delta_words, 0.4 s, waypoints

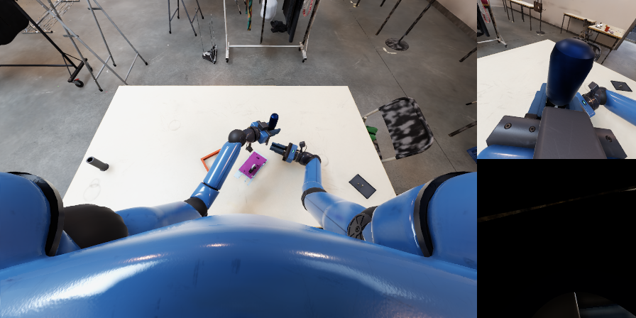R 191 756 457, -90 2 43, -43 0 -90, 16. L 172 614 474, 79 35 50, 54 0 -84, 35. Base. Head 0 63. Camera 821, 0 89 45, 100 0 0

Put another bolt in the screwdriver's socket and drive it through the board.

R left 22 down 5 near 31 tipnear 11 ccw 4 tipright 17 close 9 L left 48 down 33 near 23 ccw 7 close 35 B501501500 E501500
